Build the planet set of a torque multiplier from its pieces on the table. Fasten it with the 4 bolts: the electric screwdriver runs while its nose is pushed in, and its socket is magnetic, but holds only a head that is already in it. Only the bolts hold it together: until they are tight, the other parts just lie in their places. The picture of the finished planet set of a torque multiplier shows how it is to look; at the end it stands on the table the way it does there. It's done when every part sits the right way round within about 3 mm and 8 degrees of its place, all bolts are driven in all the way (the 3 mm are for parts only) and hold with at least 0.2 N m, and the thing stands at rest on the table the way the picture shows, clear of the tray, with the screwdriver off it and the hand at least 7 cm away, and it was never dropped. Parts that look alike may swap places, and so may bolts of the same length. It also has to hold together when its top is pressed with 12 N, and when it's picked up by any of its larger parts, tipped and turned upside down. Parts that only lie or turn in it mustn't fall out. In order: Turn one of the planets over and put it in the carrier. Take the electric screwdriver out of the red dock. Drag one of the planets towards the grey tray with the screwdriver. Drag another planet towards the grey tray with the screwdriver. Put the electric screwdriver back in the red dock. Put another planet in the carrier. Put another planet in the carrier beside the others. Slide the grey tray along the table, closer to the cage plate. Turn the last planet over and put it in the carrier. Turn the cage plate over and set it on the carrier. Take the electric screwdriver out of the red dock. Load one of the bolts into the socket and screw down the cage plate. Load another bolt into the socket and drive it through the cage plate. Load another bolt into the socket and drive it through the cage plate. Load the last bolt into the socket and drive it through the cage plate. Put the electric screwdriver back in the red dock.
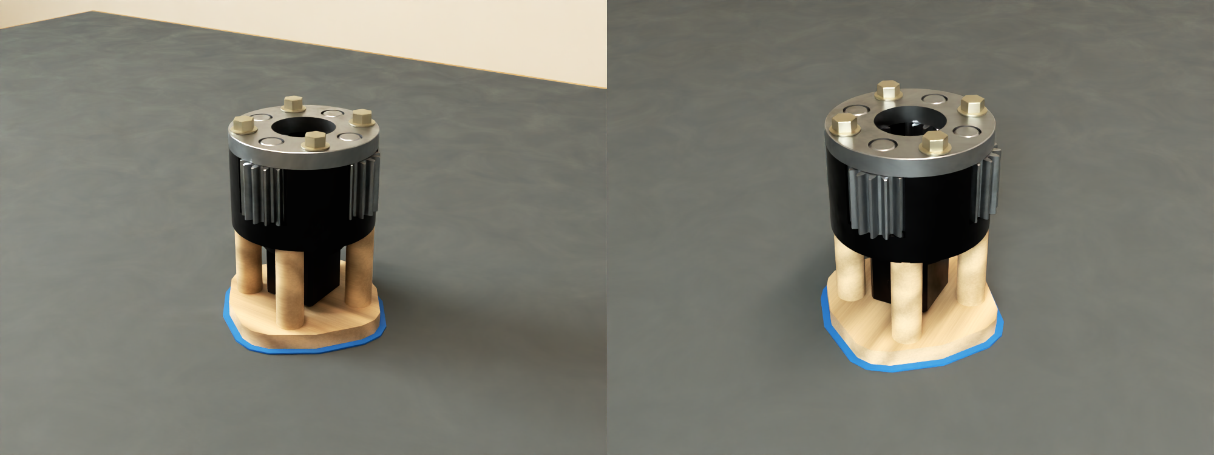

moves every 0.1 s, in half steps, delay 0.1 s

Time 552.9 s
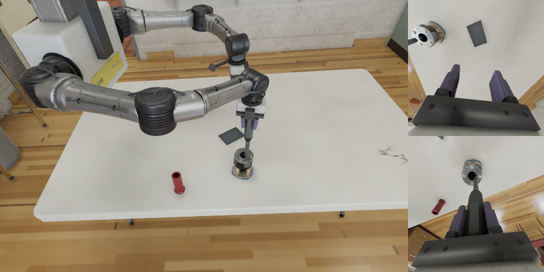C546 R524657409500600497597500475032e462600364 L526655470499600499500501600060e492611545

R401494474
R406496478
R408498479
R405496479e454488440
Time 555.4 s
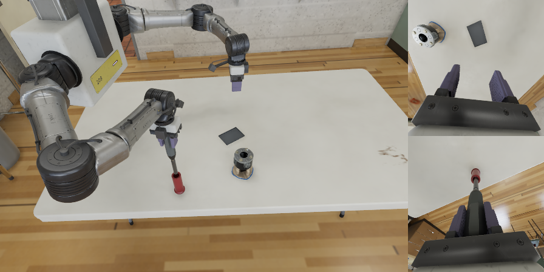C546 R460660394499600497597500475032e426600323 L526655470499600499500501600060e491610545

R493556496
R495560497
R498560499
R498558499
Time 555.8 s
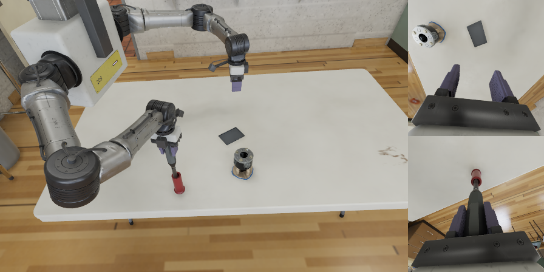C546 R459674393499600497597500475032e425608323 L526655470499600499500501600060e491610545

R501552498
R503546499
R503536499e509514508
R500528500
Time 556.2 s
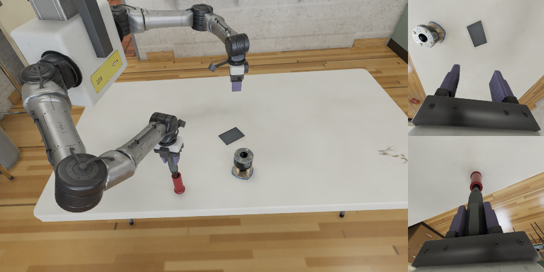C546 R459684393499600497597501475032e426613324 L526655470499600499500501600060e491610545

R498522499
R498520499
R498522499
hold
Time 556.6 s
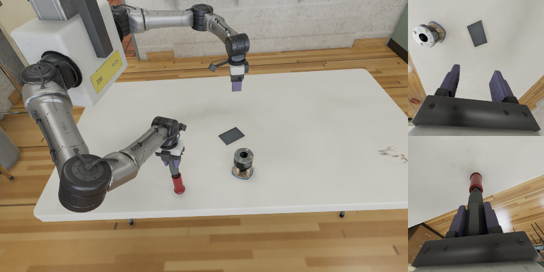C546 R459686393498600497597501475032e427614325 L526655469499600499500501600060e491610545

hold
hold
hold
hold
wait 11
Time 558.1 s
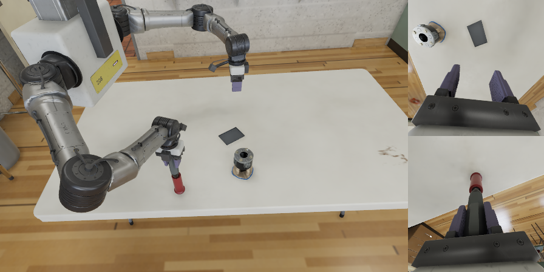C546 R459686393498600497597501475032e427614325 L526655469499600499500501600060e491610545

hold
hold
hold
hold
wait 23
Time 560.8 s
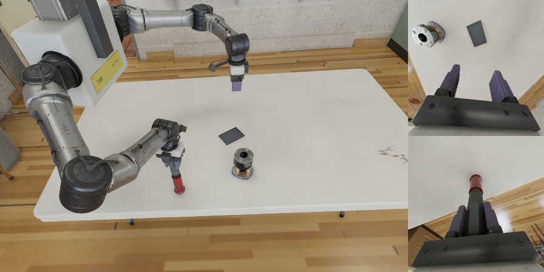C546 R459689394500600498597500475032e426615325 L526655470499600499500501600060e491610545

hold
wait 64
R496506495496500502524
R496504495
R498494496
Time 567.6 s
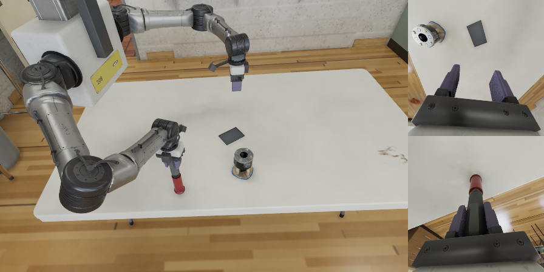C546 R459689394500600498597500475032e426615325 L526655470499600499500501600060e491610545

R497466498
R500436500
R502414497
R503408495e493446488
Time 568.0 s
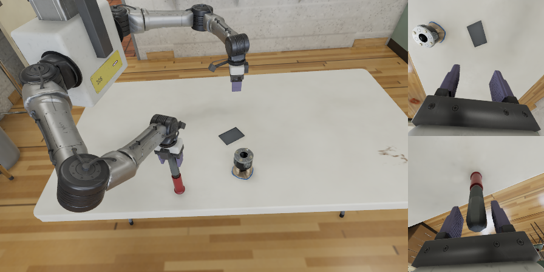C546 R459680393499600497597500475056e425609323 L526655470499600499500501600060e491610545

R501422498
R499446502
R498474503
hold
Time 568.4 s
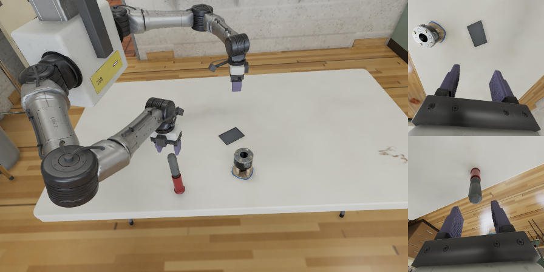C546 R459665393499600497597500475056e425602322 L526655470499600499500501600060e491610545

hold
hold
hold
R500500500
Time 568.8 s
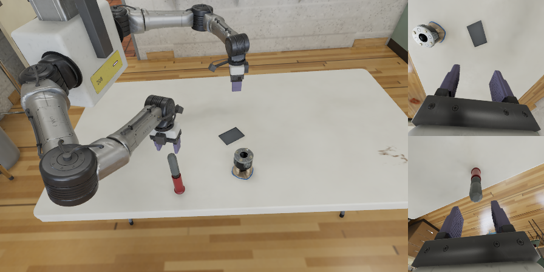C546 R459665393499600497597500475056e425602322 L526655470499600499500501600060e491610545

hold
hold
hold
hold
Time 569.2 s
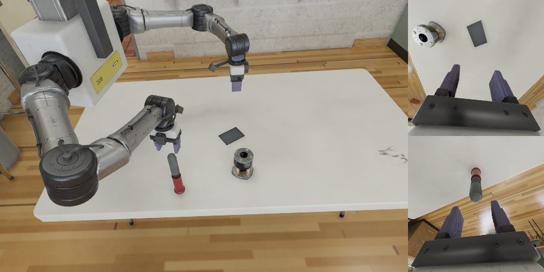C546 R459665393499600497597500475056e425602322 L526655470499600499500501600060e491610545

done
